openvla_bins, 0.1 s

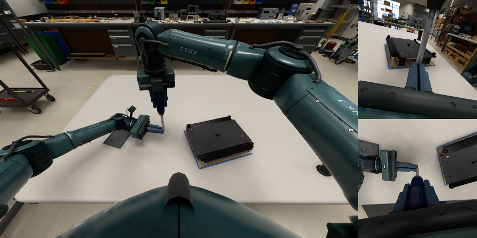R -70 -58 466, 1 71 70, 99 -12 11, 29. L -79 51 576, 98 17 -7, -18 70 -70, 3. Base. Head 0 45. Camera 1291, 0 -71 -71

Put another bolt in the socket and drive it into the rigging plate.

128 128 128 128 128 128 0 128 128 128 128 128 128 41 128 128 128 128 128
